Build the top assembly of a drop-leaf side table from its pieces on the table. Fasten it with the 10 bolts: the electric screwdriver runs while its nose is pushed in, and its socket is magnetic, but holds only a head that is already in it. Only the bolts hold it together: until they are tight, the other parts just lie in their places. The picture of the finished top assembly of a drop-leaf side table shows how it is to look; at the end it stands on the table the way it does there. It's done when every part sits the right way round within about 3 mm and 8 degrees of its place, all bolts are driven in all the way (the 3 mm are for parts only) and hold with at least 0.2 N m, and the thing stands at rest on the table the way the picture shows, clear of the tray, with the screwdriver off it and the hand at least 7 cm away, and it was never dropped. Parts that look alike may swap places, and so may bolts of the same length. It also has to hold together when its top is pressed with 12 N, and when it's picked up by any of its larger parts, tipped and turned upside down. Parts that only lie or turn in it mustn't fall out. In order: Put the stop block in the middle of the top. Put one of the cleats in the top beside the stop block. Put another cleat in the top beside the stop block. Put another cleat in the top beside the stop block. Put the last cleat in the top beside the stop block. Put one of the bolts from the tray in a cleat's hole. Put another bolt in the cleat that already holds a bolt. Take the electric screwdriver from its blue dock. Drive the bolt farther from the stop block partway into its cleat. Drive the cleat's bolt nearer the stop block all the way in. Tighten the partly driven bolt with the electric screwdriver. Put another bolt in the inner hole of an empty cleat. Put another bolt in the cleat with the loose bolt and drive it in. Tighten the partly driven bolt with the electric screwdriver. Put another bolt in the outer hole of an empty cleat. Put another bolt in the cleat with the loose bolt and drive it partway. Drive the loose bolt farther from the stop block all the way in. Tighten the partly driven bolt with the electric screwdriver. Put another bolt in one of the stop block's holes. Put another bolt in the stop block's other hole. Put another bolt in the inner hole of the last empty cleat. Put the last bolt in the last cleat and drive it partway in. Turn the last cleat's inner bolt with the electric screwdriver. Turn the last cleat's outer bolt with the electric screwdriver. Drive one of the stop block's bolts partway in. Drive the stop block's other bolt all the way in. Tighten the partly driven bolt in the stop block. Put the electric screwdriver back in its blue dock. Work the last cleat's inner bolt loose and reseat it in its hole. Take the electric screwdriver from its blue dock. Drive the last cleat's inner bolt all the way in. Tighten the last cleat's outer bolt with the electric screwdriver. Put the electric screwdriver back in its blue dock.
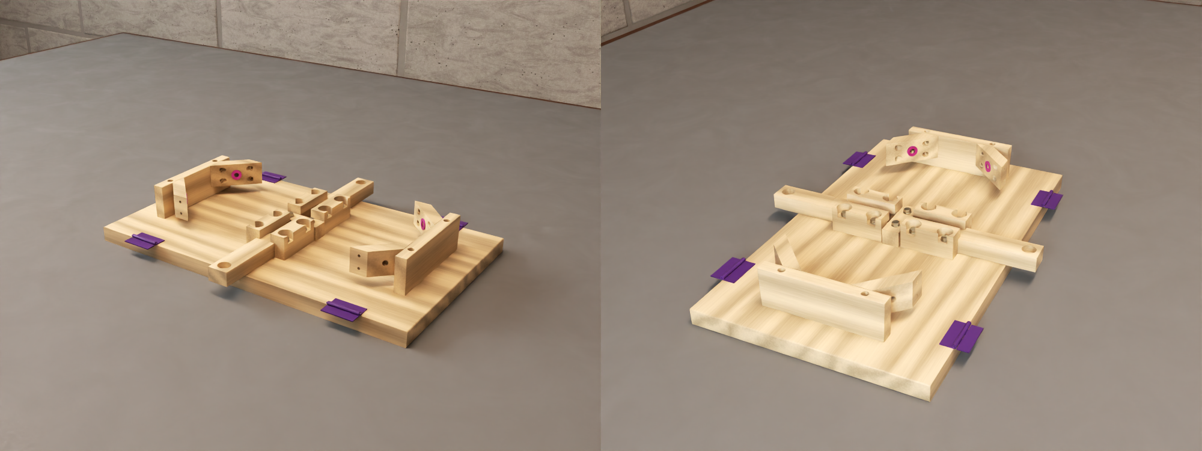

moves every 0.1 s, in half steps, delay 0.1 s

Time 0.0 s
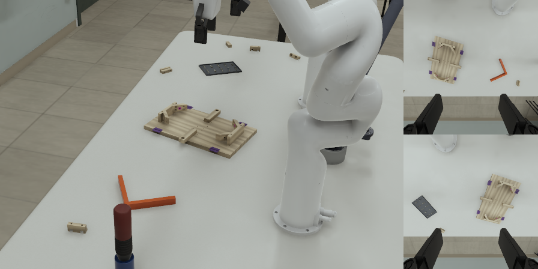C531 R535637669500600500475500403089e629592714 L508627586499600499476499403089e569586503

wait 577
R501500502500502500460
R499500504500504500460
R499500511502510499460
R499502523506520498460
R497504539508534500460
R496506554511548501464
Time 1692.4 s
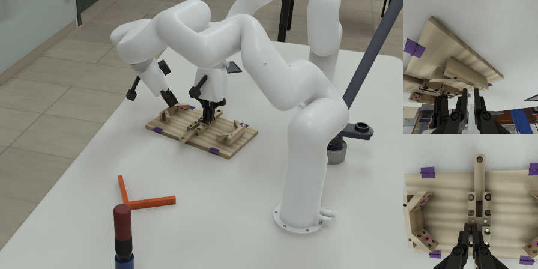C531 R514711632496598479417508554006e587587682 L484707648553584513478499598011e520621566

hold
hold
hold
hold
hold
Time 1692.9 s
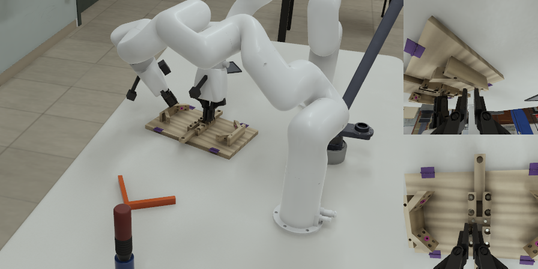C531 R514711632496598479417508554006e587587682 L484707648553584513478499598011e520621566

hold
hold
hold
hold
hold
hold
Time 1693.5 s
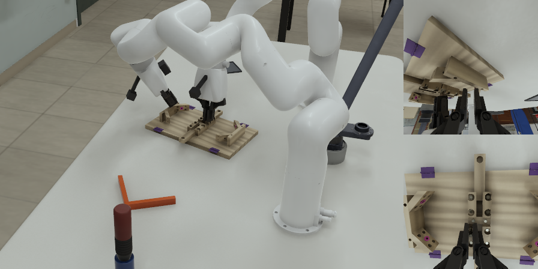C531 R514711632496598479417508554006e587587682 L484707648553584513478499598011e520621566

hold
hold
hold
hold
hold
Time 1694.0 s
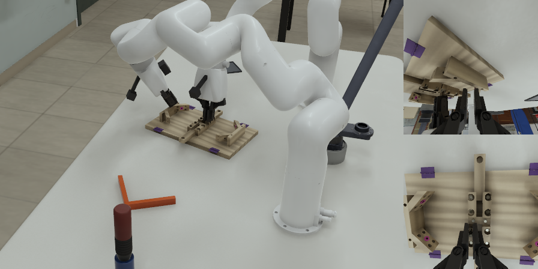C531 R514711632496598479417508554006e587587682 L484707648553584513478499598011e520621566

hold
hold
hold
hold
hold
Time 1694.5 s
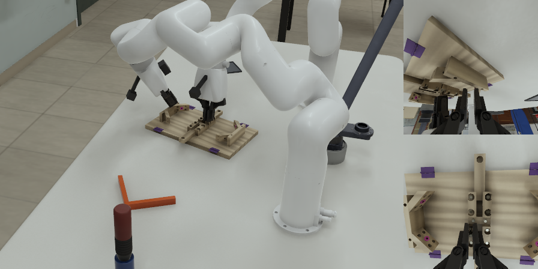C531 R514712632496598479417508554006e587587682 L484707648553584513478499598011e520621566

hold
hold
hold
hold
hold
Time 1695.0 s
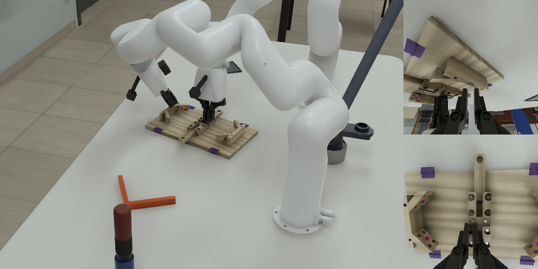C531 R514712632496598479417508555006e587587682 L484707648553584513478499598011e520621566

hold
R500500500498500501500
hold
hold
R499500498501500502500
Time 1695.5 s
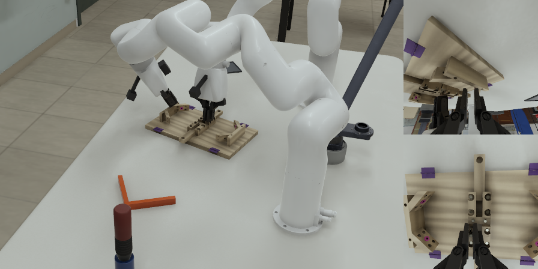C531 R514711632495598478417508555006e587587682 L484707648553584513478499598011e520621566

hold
hold
hold
hold
hold
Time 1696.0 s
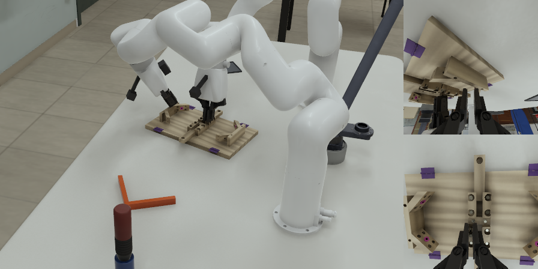C531 R514711632495598479417507555006e587586682 L484707648553584513478499598011e520621566

hold
hold
hold
hold
hold
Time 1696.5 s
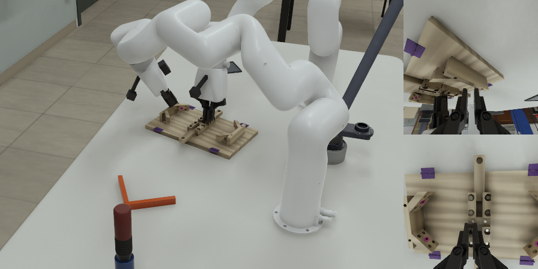C531 R514711632495598479417507555006e587586682 L484707648553584513478499598011e520621566

hold
hold
hold
hold
hold
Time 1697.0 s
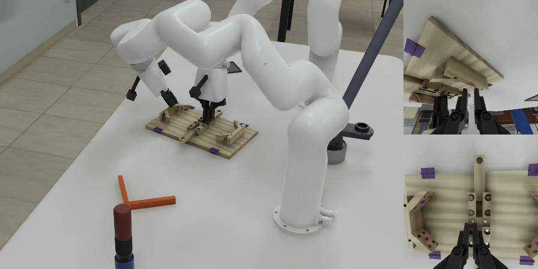C531 R514711632495598479417507555006e587586682 L484707648553584513478499598011e520621566

hold
hold
hold
hold
hold
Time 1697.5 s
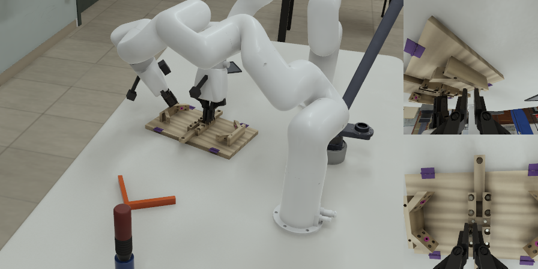C531 R514711632495598479417507555006e587586682 L484707648553584513478499598011e520621566

hold
hold
hold
hold
hold
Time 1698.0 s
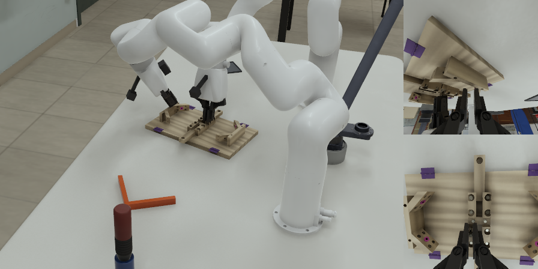C531 R514711632495598479417507555006e587586682 L484707648553584513478499598011e520621566

hold
hold
hold
hold
hold
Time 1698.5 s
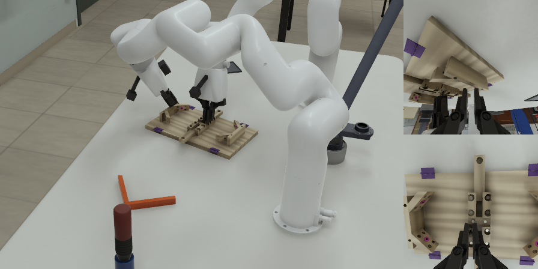C531 R514711632495598479417507555006e587586682 L484707648553584513478499598011e520621566

hold
hold
hold
hold
hold
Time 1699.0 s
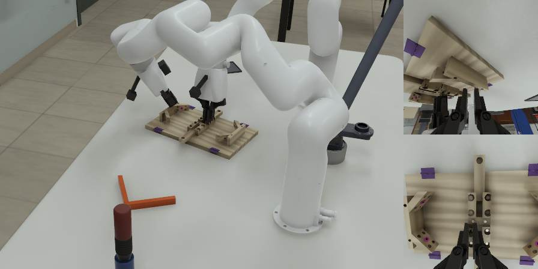C531 R514711632495598479417507555006e587586682 L484707648553584513478499598011e520621566

hold
hold
hold
hold
hold
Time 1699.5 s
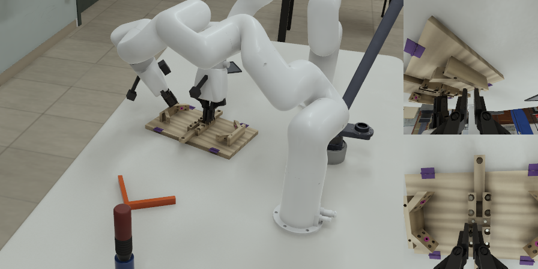C531 R514711632495598479417507555006e587586682 L484707648553584513478499598011e520621566

hold
hold
hold
hold
R502502499502500499500
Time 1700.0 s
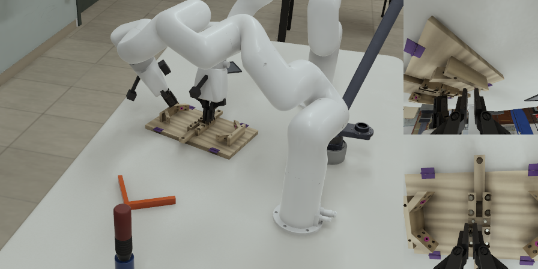C531 R514711632495598479417507555006e587586682 L484707648553584513478499598011e520621566

hold
hold
hold
hold
hold
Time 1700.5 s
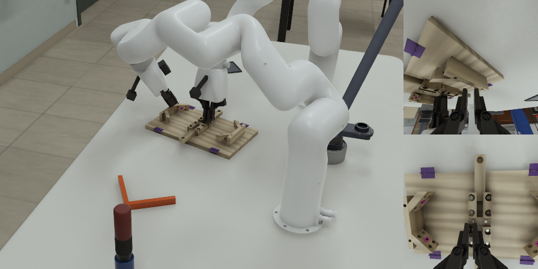C531 R514712632495598480417507555006e587587682 L484707648553584513478499598011e520621566

hold
hold
hold
hold
hold
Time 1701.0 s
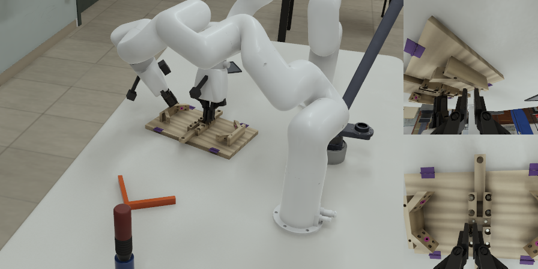C531 R514712632495598480417507555006e587587682 L484707648553584513478499598011e520621566

hold
hold
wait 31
R500500500
R500500500503500501500
hold
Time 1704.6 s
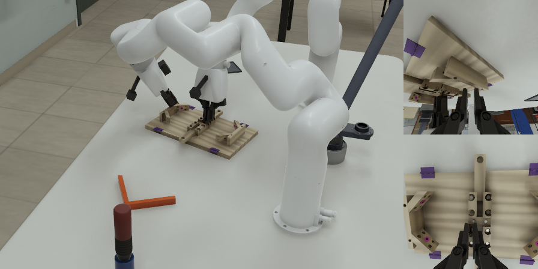C531 R514712632495598480417506555006e587586682 L484707648553584513478499598011e520621566

R499500498503500501500
hold
hold
hold
hold
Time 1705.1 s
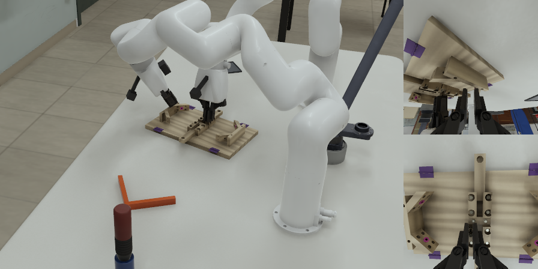C531 R514712632494598481416505555006e587586682 L484707648553584513478499598011e520621566

hold
hold
hold
hold
hold
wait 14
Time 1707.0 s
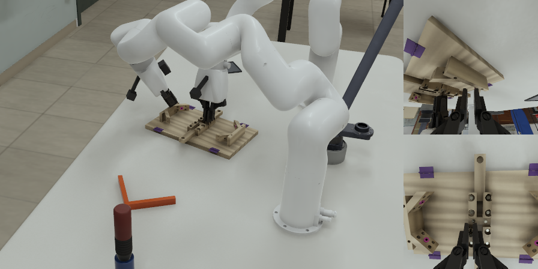C531 R514712632494598481416505555006e587586682 L484707648553584513478499598011e520621566

hold
hold
hold
hold
hold
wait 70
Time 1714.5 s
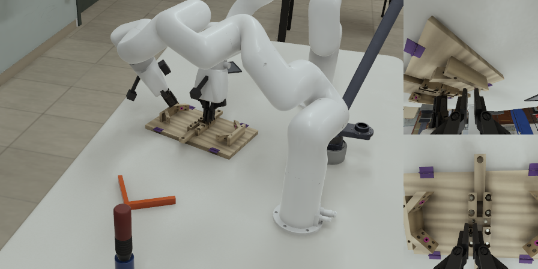C531 R514712632494598481416505555006e587586682 L484707648553584513478499598011e520621566

hold
hold
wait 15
R498500501501500502500
R499500503501500504500
R501500502504500505500
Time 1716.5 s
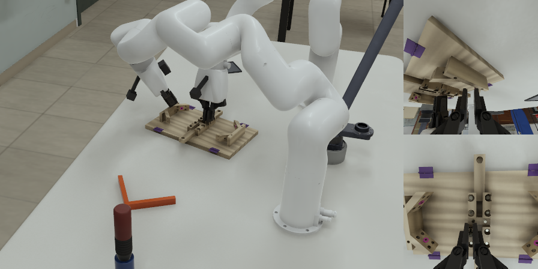C531 R514712632493598482416504555006e587586681 L484707648553584513478499598011e520621566

R500500500504500505500
R500500500504500505500
hold
hold
hold
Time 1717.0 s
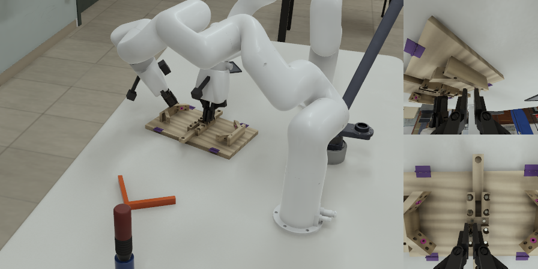C531 R514712632490598484416500555006e588586681 L484707648553584513478499598011e520621566

hold
hold
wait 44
R500500500499500498500
hold
R500500500497500497500
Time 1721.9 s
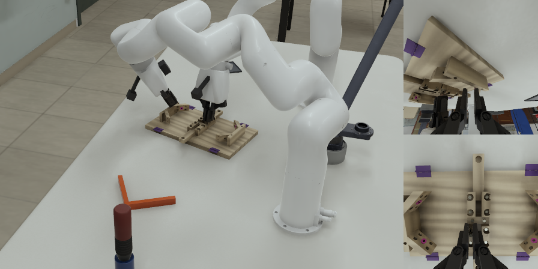C531 R514712632491598484416501555006e588586681 L484707648553584513478499598011e520621566

hold
hold
R500500500499500498500
R500500500
hold
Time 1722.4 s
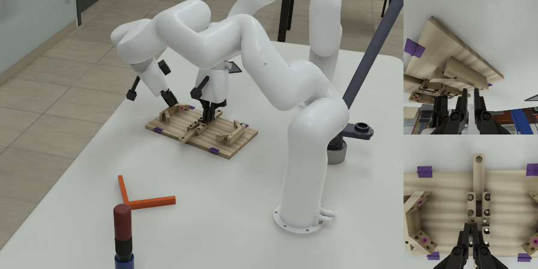C531 R514712632492598482417504555006e588586681 L484707648553584513478499598011e520621566

hold
hold
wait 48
R500500500501500502500
hold
hold
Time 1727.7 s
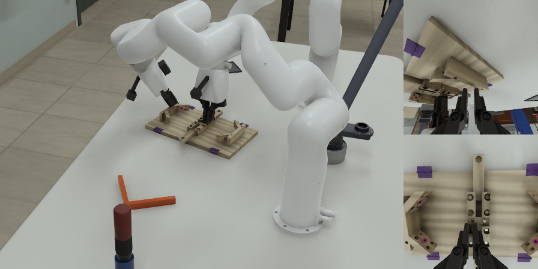C531 R514712632492598482416503555006e588586681 L484707648553584513478499598011e520621566

hold
hold
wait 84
R500500500500500500515
R500500500500500500505
hold
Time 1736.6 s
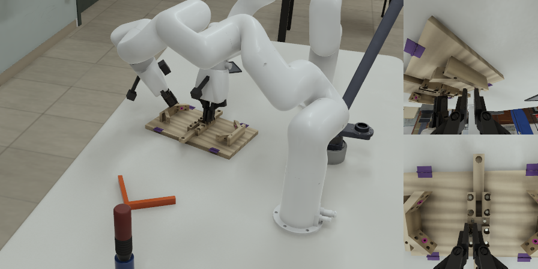C531 R514712632492598482416503555008e588586681 L484707648553584513478499598011e520621566

hold
R500500500
hold
hold
hold
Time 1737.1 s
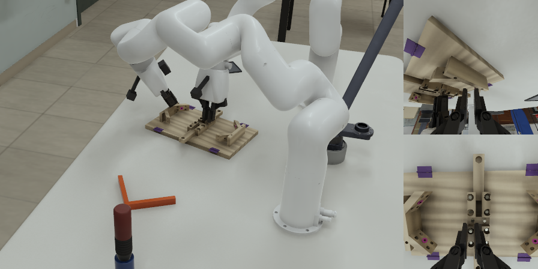C531 R514712632492598482416503555011e588586681 L484707648553584513478499598011e520621566

hold
hold
hold
R500498500
R500494500
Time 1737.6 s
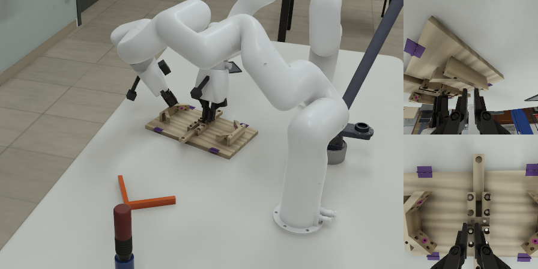C531 R514711632492598482416503555011e588586681 L484707648553584513478499598011e520621566

R500488500
R500484500
R500484500
R500488500
R500496500500500500500
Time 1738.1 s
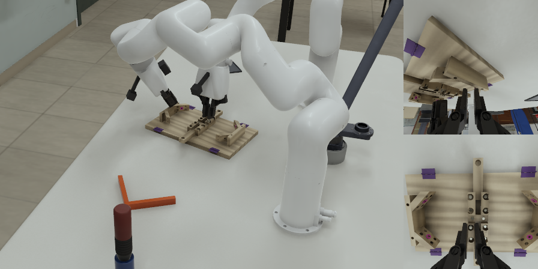C531 R514708632492598482416503555011e591585680 L484707648553584513478499598011e519621566

hold
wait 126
R500498500 L499500498500500500540
R500492500 L500498494500500500540
R499482498 L499492484500500500540
R499472498 L496480468499498503536
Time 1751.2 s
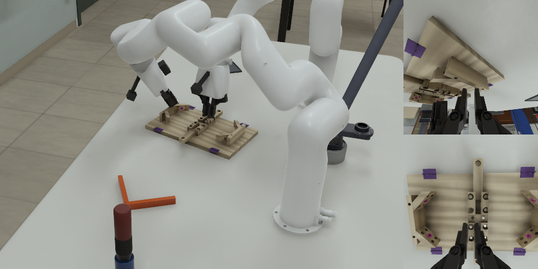C531 R514707632491598482416502555011e593585680 L484707647553584513478499598021e520620565

R505470496501504502500 L494470447497498505500
R514474491501512502500 L492460427496498508500
R528478481499524504500 L490456409496496508500
R537476472498538507500 L487452399496496508500
R549474462499548511500 L492454400496496508500
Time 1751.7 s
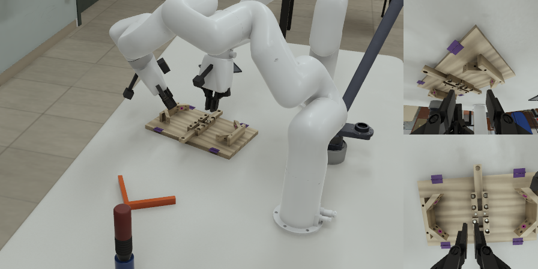C531 R518700629487598483424500565011e606583675 L482697630548587512475500597053e527604554

R559472454498558513500 L495452397494496508500
R564476449494560514500 L492448395494496508500
R561486454492558513500 L497452396495496506500
R553498460492550513500 L496458394496496508500
R537508470493536511500e555522474 L494458395494496508500
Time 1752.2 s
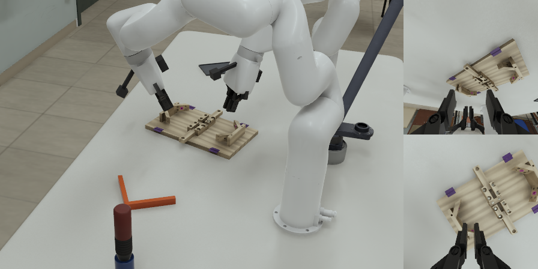C531 R532695618469595490464498593011e630587668 L480685603542590511471502596053e540591541

R518518478494524506500 L492456394494496508500
R500526487497512503500 L489458392496496508500
R491532492498504501500 L489460392496496508500
R490530495 L493460397494496508500
R491526499 L492460394494496508500
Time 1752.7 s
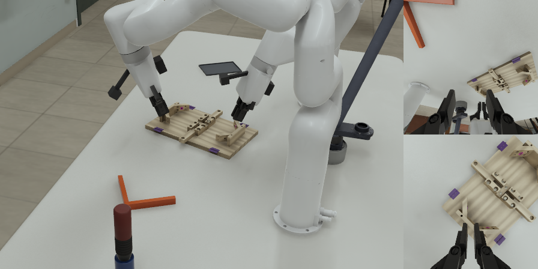C531 R534702614464593493479500598011e627588662 L478673573533594509467503594053e553585531

R495516497 L490460394496496508500
R497508499 L487462391496496508500
L490464394496496508500
L491468392494496508500
L491470392495496510500
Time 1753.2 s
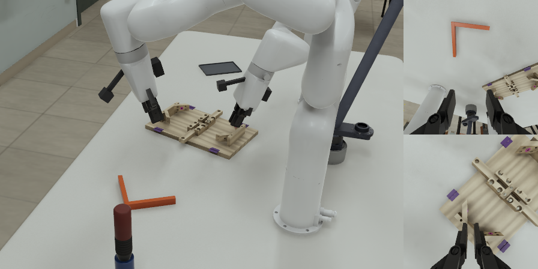C531 R534704613464593492479500598011e624588661 L475664545525596507463503593053e563583524

L492472395496496508500
L491472390496494508500
L489472392497496509500
L489476390497496509500
L487478387497494509500
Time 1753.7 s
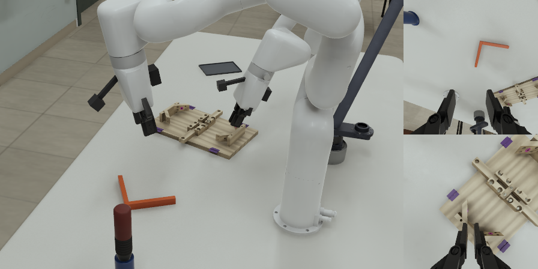C531 R534704613464593492479500598011e624588661 L473657520518598506460502591053e568583521

L487480387497494509500
L487480387495496510500
L491480385495496510500
L494484387497494509500
L496484386497494509500
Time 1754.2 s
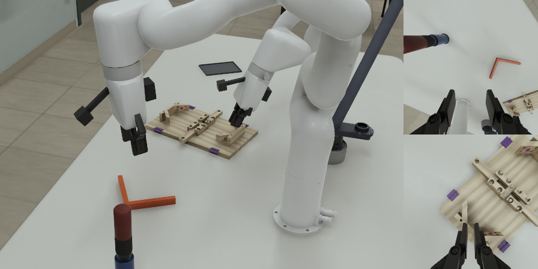C531 R534704613464593492479500598011e624588661 L470652490510599503455501590053e566583519

L494486389497496509500
L492488389497494509500
L492494402498494507500
L492498421498496507500
L495506445
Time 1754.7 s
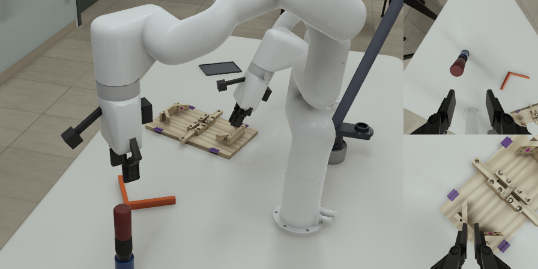C531 R534704613464593492479500598011e624588661 L468649463502600502451499587053e558584517

L499522469
L500536487499498503500
L500542500
L501534502
L501522502
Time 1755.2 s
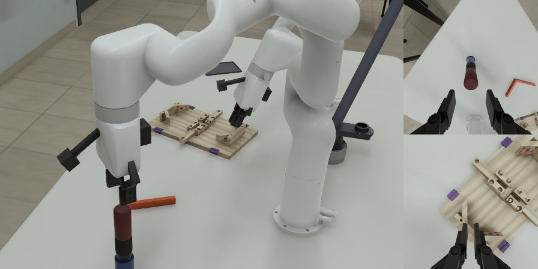C531 R534704613464593492479500598011e624588661 L468657457500600501450499587053e556584517

L501512502
hold
hold
L500500500
hold
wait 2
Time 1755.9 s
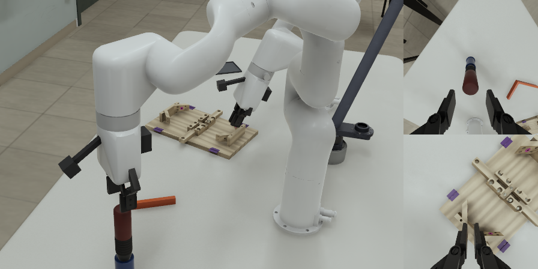C531 R534704613464593492479500598011e624588661 L468659457500600501450499587053e556584517

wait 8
L500502500
L498506501
L500516500
L500524500
L502534499
L499538498
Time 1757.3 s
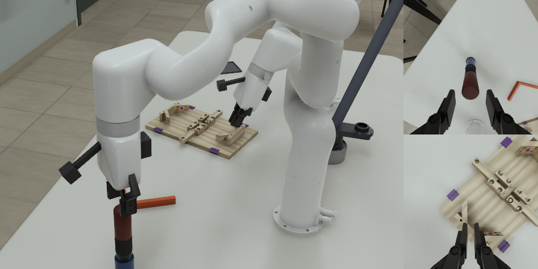C531 R534704613464593492479500598011e624588661 L468664457500600501450499587053e556584517

L501540497
L501538497
L501534497
L500530500
L501518502
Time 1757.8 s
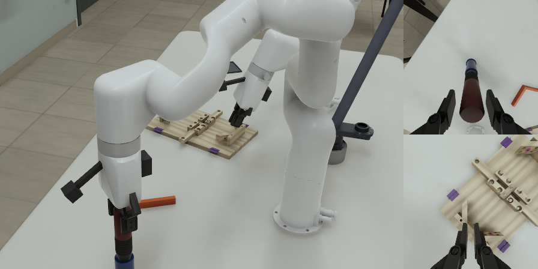C531 R534704613464593492479500598011e624588661 L468673457500600501450499587053e553585516

L501508502
hold
hold
L500500500501500502460
L500500500501500502460
L500500500500500500460
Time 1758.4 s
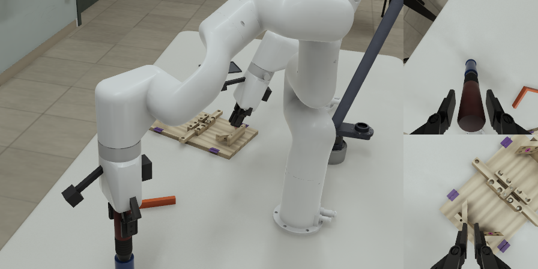C531 R534704613464593492479500598011e624588661 L468674457499600501450498587052e553585516

hold
L500500500500500500460
L500500500500500500463
hold
hold
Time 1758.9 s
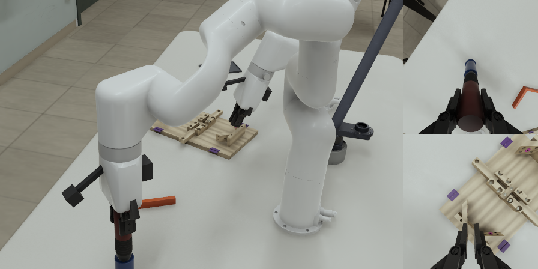C531 R534704613464593492479500598011e624588661 L468674457499600501450499587034e553585516

hold
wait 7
L500498500
L500492500
L500480500
L500456500
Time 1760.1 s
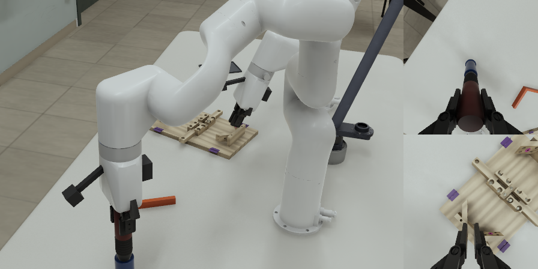C531 R534704613464593492479500598011e624588661 L468673457500600501450499587034e554585516

L499432498
L499420498
L500416500
L498416501
L498414501
